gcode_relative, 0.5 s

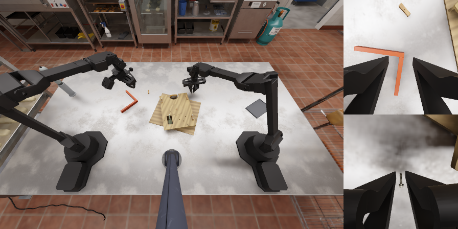R 467 -147 779, 0 0 -100, -21 98 0, 12. L 397 240 905, 14 -11 -98, -64 -77 0, 30. Head 0 60. Camera -93 0 1412, 50 0 -87, 0 -100 0

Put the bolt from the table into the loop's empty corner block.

T1 G91 G1 X0.1 Y0.7 Z-6.3 A0.0 B0.0 C0.3 S11.8
T2 G91 G1 X-0.3 Y0.2 Z0.1
